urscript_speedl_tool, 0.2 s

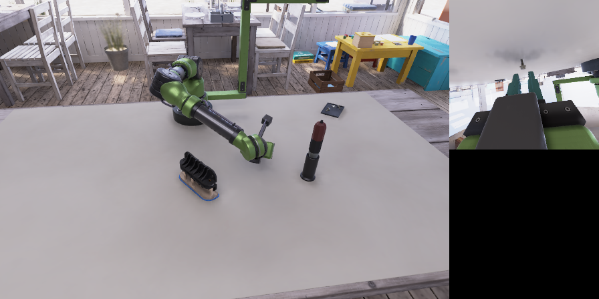R 131 557 758, 25 59 77, -95 0 31, 19. Camera 604, 1 60 80, 100 -1 0

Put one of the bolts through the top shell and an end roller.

speedl(in_tool([0.013, 0.005, 0.000, -0.02, 0.94, 0.01]), a=5)
rq_move(203)
